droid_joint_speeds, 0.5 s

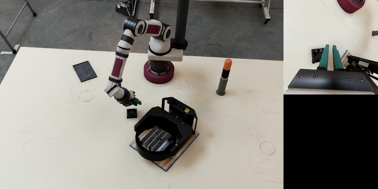R joints 27 48 98 -12 80 -64, 276 -93 51, -42 40 -81, -3 89 45, 12. Camera 1338 30 1267, -68 -6 -73, -9 100 0

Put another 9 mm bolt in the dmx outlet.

[-0.22, -0.45, 0.63, 0.10, -1.04, -0.50, 0.85]
